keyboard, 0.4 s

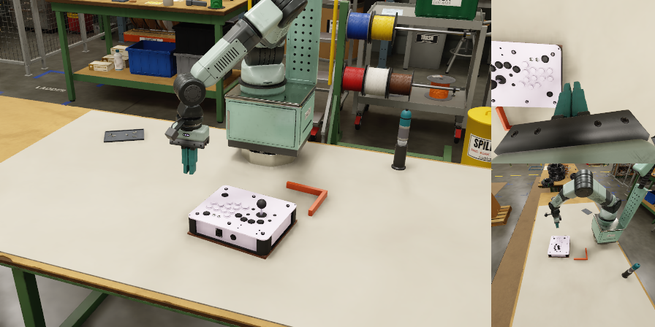R -149 670 1302, -4 100 -2, -97 -3 25, 6. Camera 829, 0 45 89, 100 0 0

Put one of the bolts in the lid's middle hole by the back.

> d54 f21 s67 i8 l2 x6
